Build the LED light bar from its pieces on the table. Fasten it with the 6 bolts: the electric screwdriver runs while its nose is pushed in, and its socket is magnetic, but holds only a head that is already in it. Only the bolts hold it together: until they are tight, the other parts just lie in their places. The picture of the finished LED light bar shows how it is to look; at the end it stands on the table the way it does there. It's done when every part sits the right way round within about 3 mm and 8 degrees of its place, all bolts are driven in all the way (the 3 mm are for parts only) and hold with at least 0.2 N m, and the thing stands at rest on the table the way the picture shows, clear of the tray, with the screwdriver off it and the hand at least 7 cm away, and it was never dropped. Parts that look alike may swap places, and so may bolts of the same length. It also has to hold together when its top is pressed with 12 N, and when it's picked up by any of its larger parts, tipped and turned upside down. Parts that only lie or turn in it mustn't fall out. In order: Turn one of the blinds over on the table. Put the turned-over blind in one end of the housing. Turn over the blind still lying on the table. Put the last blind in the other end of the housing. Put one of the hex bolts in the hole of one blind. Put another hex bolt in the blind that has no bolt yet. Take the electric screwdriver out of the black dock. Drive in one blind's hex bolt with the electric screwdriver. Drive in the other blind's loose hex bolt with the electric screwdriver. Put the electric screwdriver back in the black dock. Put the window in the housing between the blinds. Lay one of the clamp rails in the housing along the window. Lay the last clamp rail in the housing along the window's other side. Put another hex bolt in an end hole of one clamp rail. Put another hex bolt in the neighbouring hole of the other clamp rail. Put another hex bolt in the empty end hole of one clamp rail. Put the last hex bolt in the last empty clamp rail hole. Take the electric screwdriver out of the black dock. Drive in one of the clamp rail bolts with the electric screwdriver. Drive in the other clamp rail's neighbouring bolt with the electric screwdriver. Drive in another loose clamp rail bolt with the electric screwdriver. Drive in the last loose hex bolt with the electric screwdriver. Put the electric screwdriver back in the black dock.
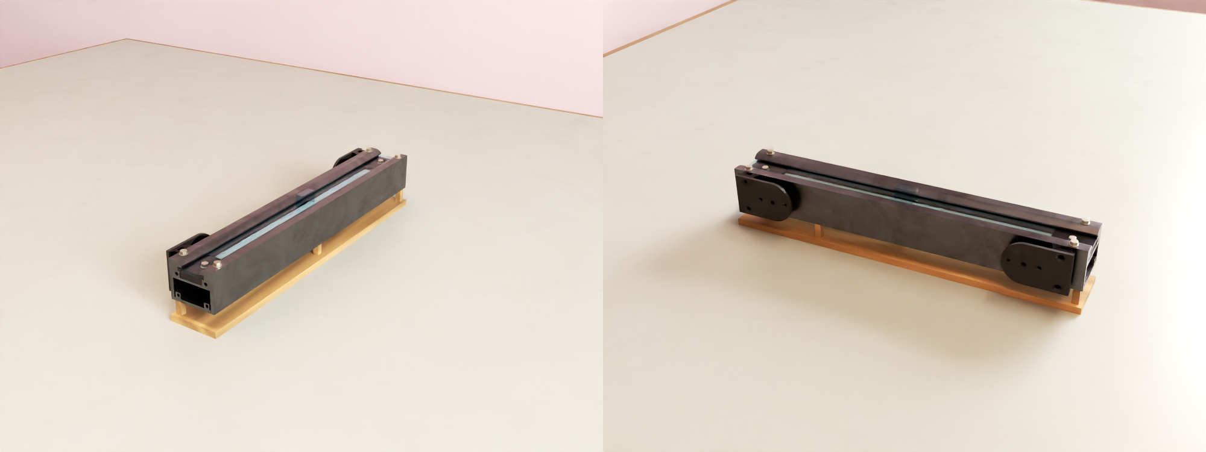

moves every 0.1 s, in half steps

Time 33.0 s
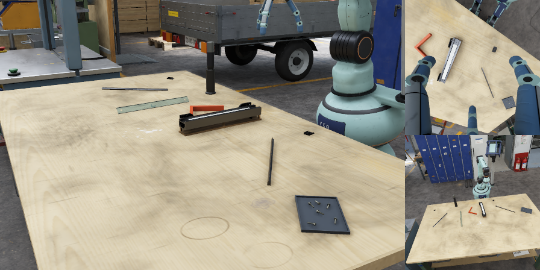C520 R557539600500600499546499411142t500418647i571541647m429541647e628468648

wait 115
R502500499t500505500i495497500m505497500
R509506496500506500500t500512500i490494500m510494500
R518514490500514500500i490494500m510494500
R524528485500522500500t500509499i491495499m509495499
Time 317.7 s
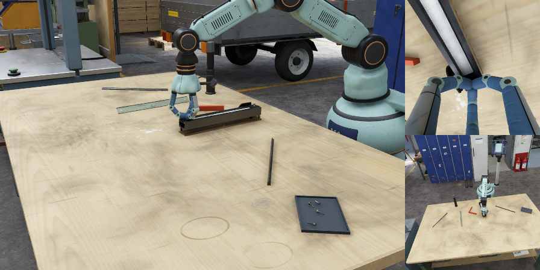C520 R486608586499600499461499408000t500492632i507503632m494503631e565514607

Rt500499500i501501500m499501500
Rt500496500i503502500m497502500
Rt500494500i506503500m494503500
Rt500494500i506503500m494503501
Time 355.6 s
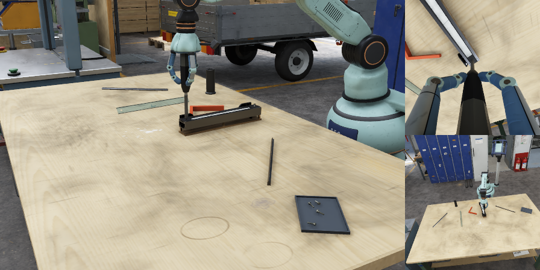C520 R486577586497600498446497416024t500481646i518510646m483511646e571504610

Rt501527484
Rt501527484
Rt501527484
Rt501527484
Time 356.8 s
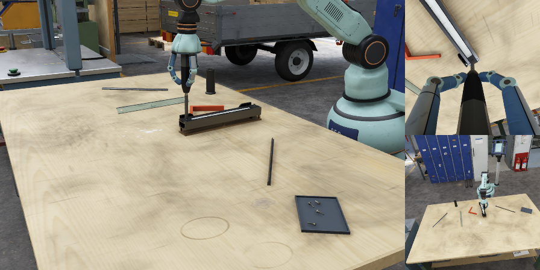C520 R487577587496600498446496416024t500481645i517510646m483510645e571503610

hold
hold
R497546499
hold
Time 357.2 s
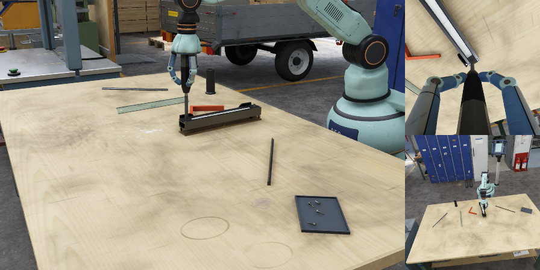C520 R487578587496600498446496416024t500481645i517510646m483510645e571504610

hold
hold
R498546496
hold
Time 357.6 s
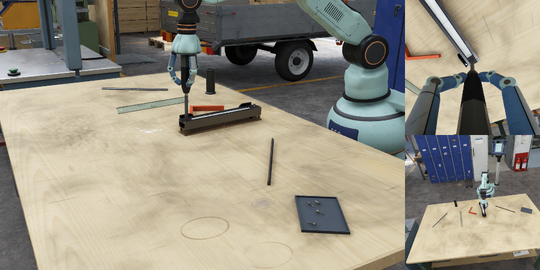C520 R487578586496600498446496416024t500481645i517510646m483510645e571504610

hold
R497544499
hold
R497544499
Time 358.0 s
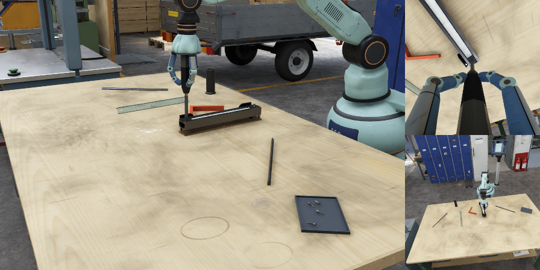C520 R487578586496600498446496416024t500481645i517510646m483510645e571504610

hold
R497544499
hold
R497544499
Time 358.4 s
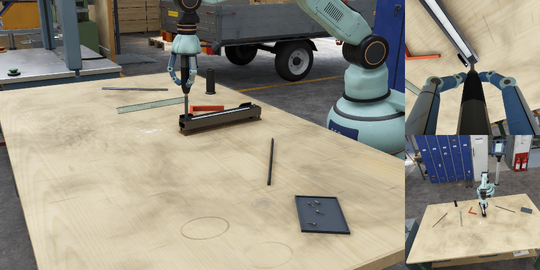C520 R487578586496600498446496416024t500481645i517510646m483510645e571504610

hold
hold
hold
hold
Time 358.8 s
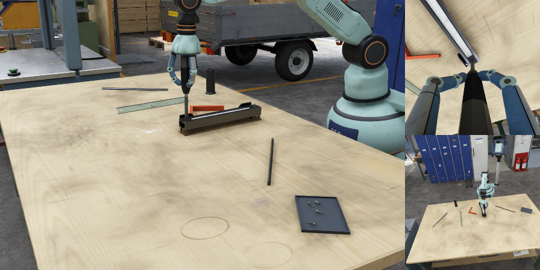C520 R486578587496600498447496415024t500481645i520508646m485512645e571504610

hold
hold
hold
hold
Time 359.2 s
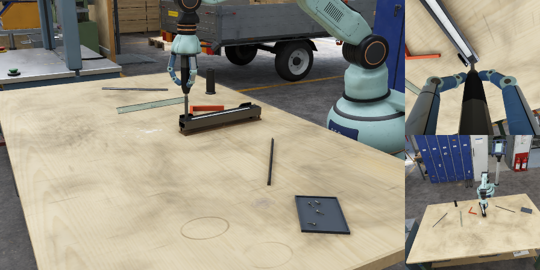C520 R486578587496600498446496416024t500481645i520509646m485511645e571504610

hold
hold
hold
R499540498
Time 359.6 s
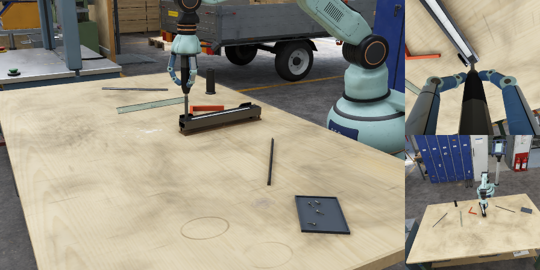C520 R486578587496600498446496416024t500481645i519509646m485511645e571504610

R498528496
R498516496
R498508496
R499502498
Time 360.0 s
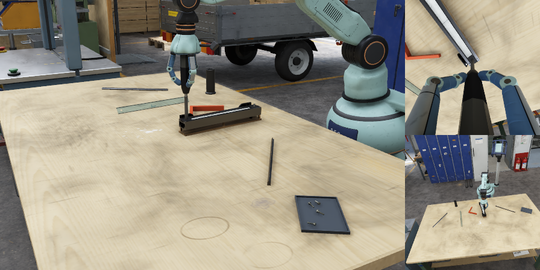C520 R486578586497600499446497416024t500481645i519509646m484511645e571504610

R502496499
R502496499
R502498499
R504498500496500502500
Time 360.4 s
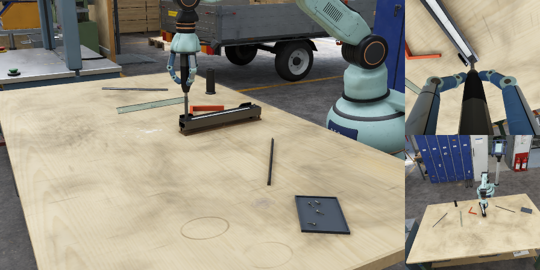C520 R486577586497600499446497416024t500481645i519509646m484511645e571504610

R517498508490500513500
R529498516486500523500
R537502521481500528500
R540504522479500531500
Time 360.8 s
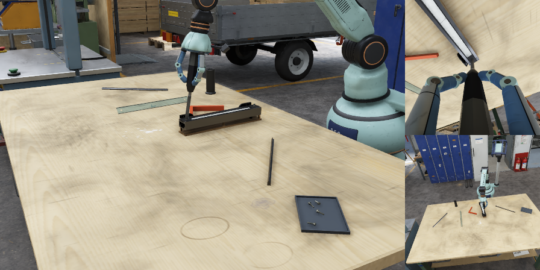C520 R492577590480597488448479417024t500481645i519509646m484510645e582491614

R543506523479500531500
R540506522481500528500
R524500516488500518500
R509490507
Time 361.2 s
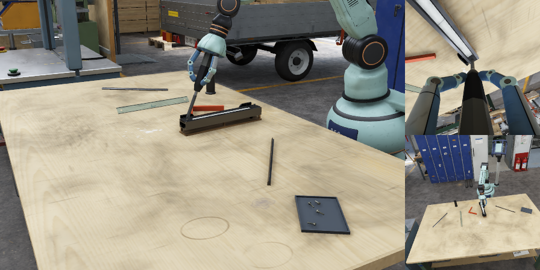C520 R498578593463590478453461420024t500481645i519509646m484510645e596480618

R497484499501500497500
R492482497504500494500
R495488498
hold
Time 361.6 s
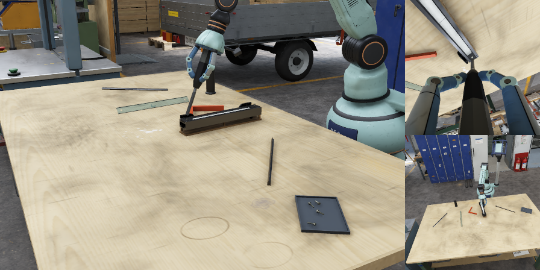C520 R497575593465591479452464420024t500481645i519509646m484510645e596480618

R500498500m533481474
hold
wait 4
Ri463480471m533482474
hold
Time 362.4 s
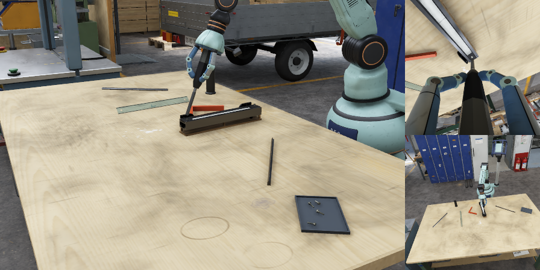C520 R497575593465591479452464420024t500481645i519509646m484510645e596481618

hold
hold
hold
hold
hold
hold
hold
hold
hold
Rt500527484
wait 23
Rm533482474
hold
hold
hold
R509498505504492500500
R519496509509480501500
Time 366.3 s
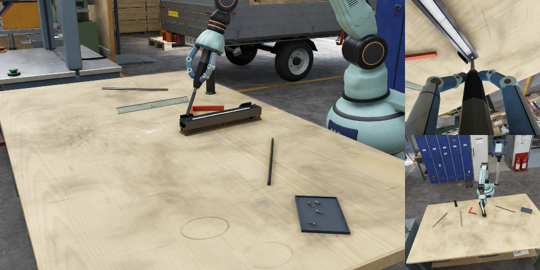C520 R498575593466592480454465418024t500481645i520509646m484511645e596480618

R532492513515464500500
R539492516522450499500
R547490517523444499500
R553488521523442497500
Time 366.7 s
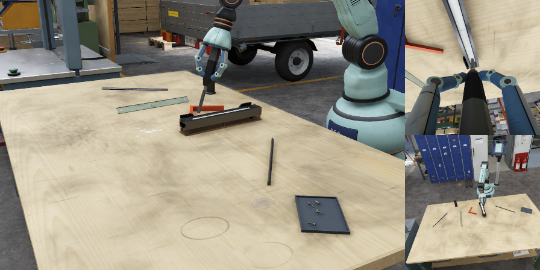C520 R505574596471594482480476405024t500481645i520509646m484511645e601478619

R561484526522442495500
R569484529522442495500
R573484534520442496500
R578486538517442495500
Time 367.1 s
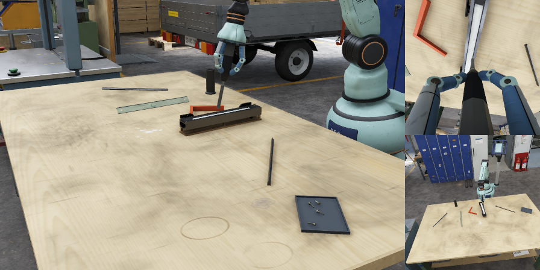C520 R521571603481597488528493404024t500481645i520509646m484511645e610473621

R580490539517440493500
R577496537514440492500m533483474
R570498535513440490500
R561500530513440490500
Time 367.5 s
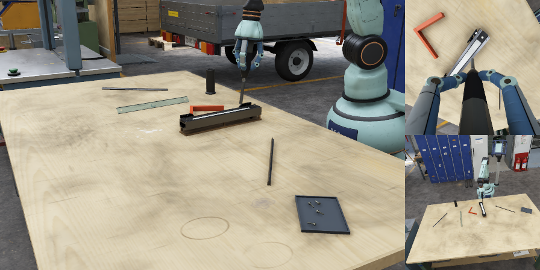C520 R536571610489599491563500422024t500481645i520509646m484511645e621470623

R548502521511440491500
R537506515509440490500
R524508509507450491500
R516508506505462491500
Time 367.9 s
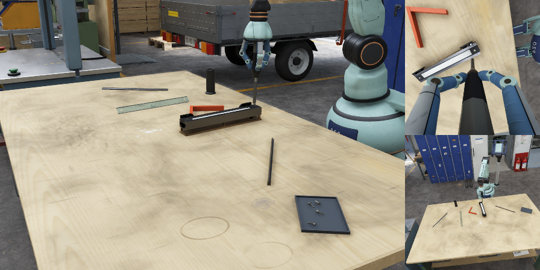C520 R546572615499600497592500461024t500481645i520509646m484511645e623469623

R508504503503480497500
hold
hold
R499498498499500498500
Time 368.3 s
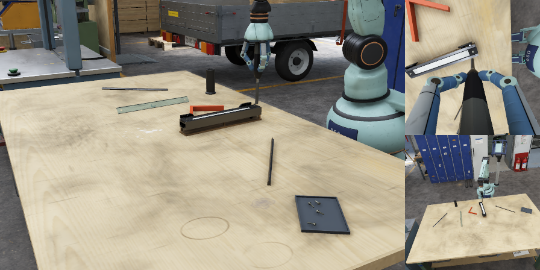C520 R547573616501600498595499469024t500481645i520509646m484511645e623470623

hold
R500500500500500500500
hold
hold
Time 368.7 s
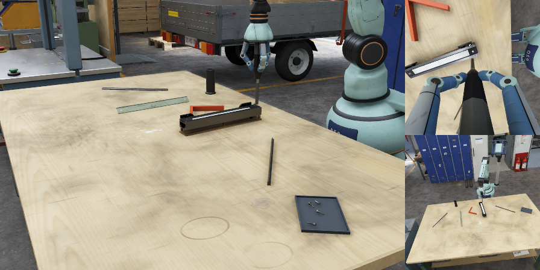C520 R547573615501600498595498469024t500481645i520509646m484511645e622470623

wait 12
Rm534484474
hold
hold
hold
hold
hold
hold
hold
hold
hold
R499498503
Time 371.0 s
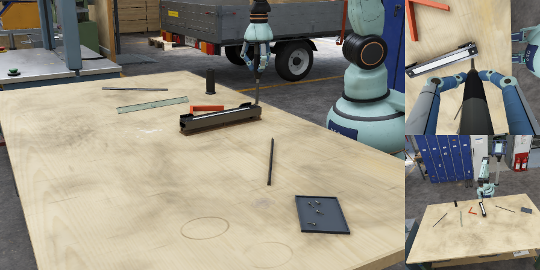C520 R547573616501600498595498469024t500481645i520509646m485511645e623470623

R499498509
R498500516
R496500521503500501500
R494500522
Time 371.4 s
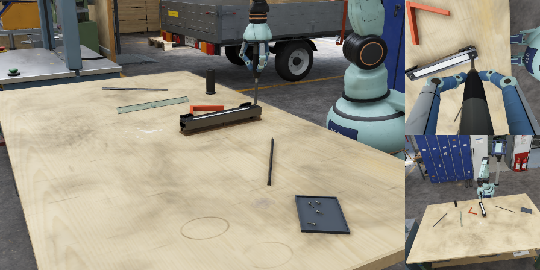C520 R546573619501600499595499469024t500481645i520509646m485511645e622470623

R495502519
R497504514
R499504507
R501502502
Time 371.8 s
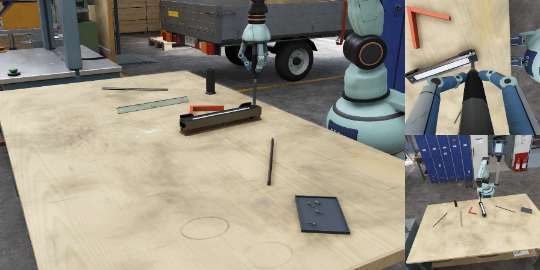C520 R546574622501600499595499469024t500481645i520509646m485511645e621470623

R500502500
R500502500
R500504500
R501508502
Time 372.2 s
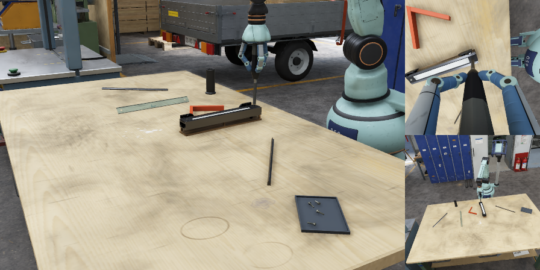C520 R546575622501600499595499469024t500481645i520509646m485511645e621470623

R501510502
R500510500
R502512499i461481471m532483475
hold
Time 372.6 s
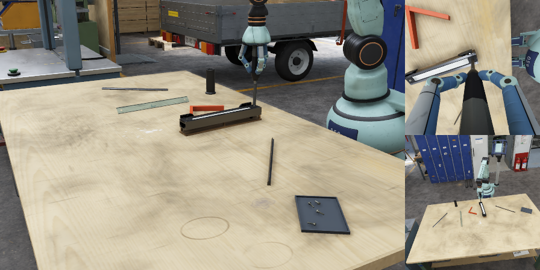C520 R546576622500600499595499469024t500481645i520509646m485511645e621470623

R501508502
hold
hold
hold
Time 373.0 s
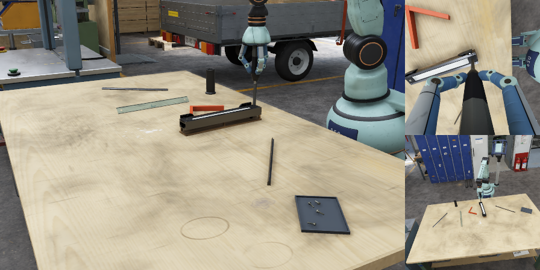C520 R546576622500600498595499469024t500481645i520509646m485511645e620470623

Ri462480470
hold
hold
R501502502
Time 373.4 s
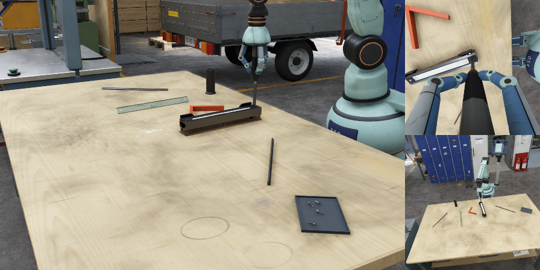C520 R546576622500600498595499469024t500481645i520509646m485511645e621470623

R500498500
R502498499
R503498501
hold
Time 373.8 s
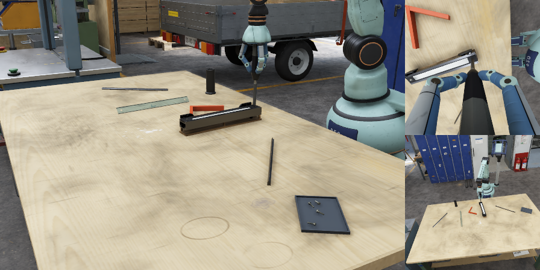C520 R546575622500600498595499469024t500481645i520509646m485511645e621470623

R499500498
hold
R501500502i461481470
R503500503
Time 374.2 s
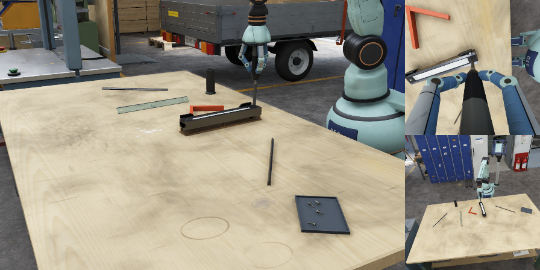C520 R546575622500600499595499469024t500481645i520509646m485511645e621470623

hold
hold
R498500501
R497500499
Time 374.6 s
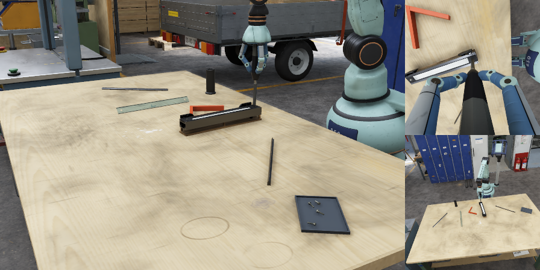C520 R546575622500600498595499469024t500481645i520509646m485511645e621470623

R497500499
R497500499
R497500499
R497500499
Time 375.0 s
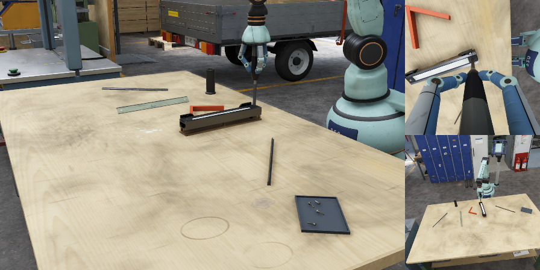C520 R546575621501600499595499469024t500481645i520509646m485511645e620470623

R497500499
hold
R500500500t501526485
R503500501
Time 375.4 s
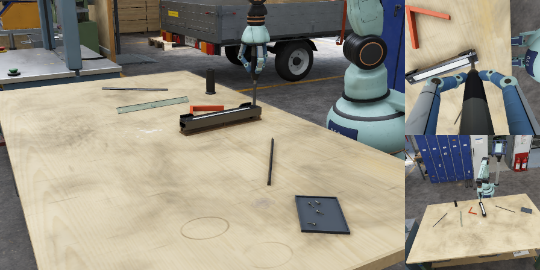C520 R545575621501600499595499469024t500481645i520509646m485511645e620470623

hold
hold
R500502500
R500504500t501526485
R500508500t501526485
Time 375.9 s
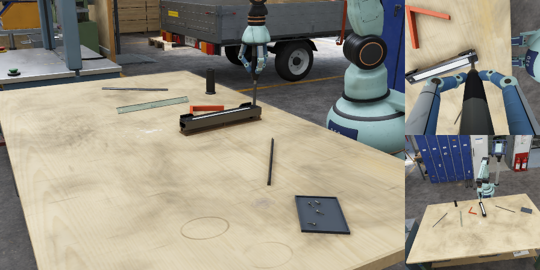C520 R546576621501600499595499469024t500481645i520509646m485511645e620470623

R500510500t501526485
R500512500t501526485
R500512500t501526485
R500512500t501526485
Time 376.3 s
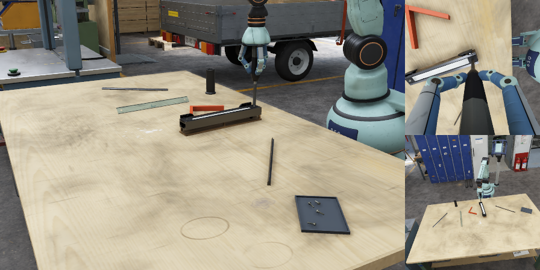C520 R546577621501600499595499469024t500481645i520509646m485511645e620470623

R500514500t501526485
R501514502t501526485
Rt500527484i462480472m531480475
hold
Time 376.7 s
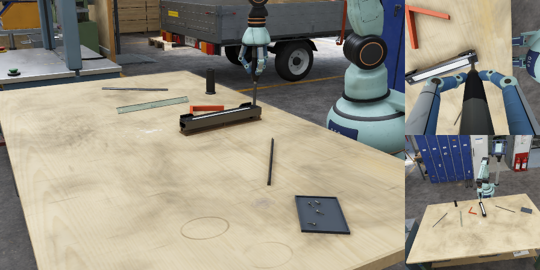C520 R546577621500600499595499469024t500481645i520509646m485511645e620470623

R500514500
hold
hold
hold
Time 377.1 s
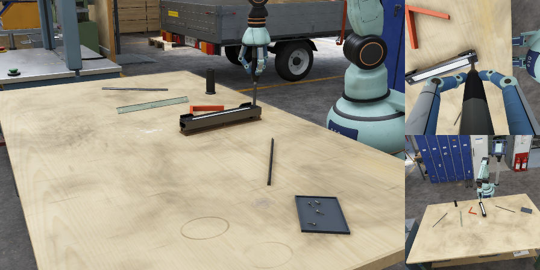C520 R546577621500600499595499469024t500481645i520509646m485510645e620470623

hold
hold
hold
hold
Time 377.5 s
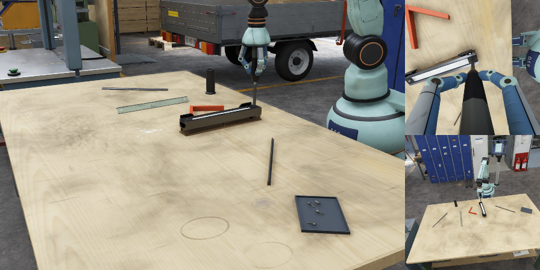C520 R546577621500600499595499469024t500481645i520509646m485510645e620470623

hold
hold
hold
hold
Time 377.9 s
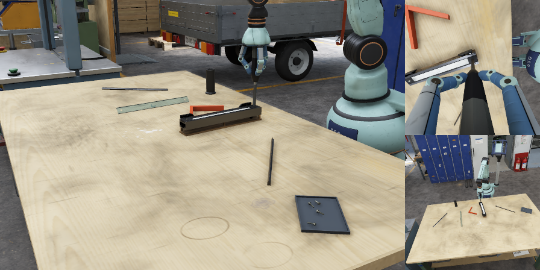C520 R546577621500600499595499469024t500481645i520509646m485510645e620470623

hold
hold
R500512500
R502516499
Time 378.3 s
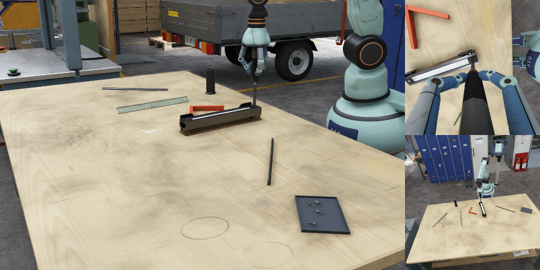C520 R546577621500600499595499469024t500481645i520509646m485510645e620470623

R502520499
R502524499
R500528500
R500532500
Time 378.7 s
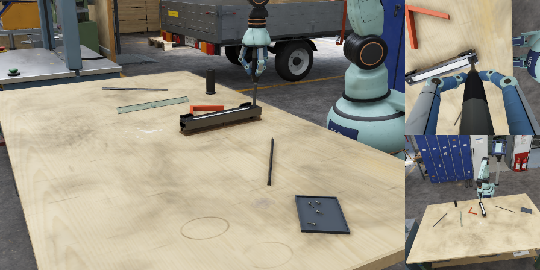C520 R546578621500600499595500469023t500481645i520509646m485510645e619470623

R501534497
R501536497
R502538499
hold
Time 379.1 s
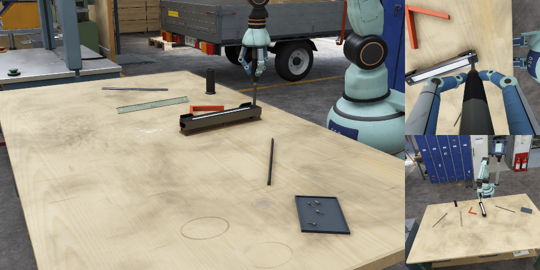C520 R546578621500600499595500469023t500482645i520509646m485511645e619470623

hold
hold
hold
hold
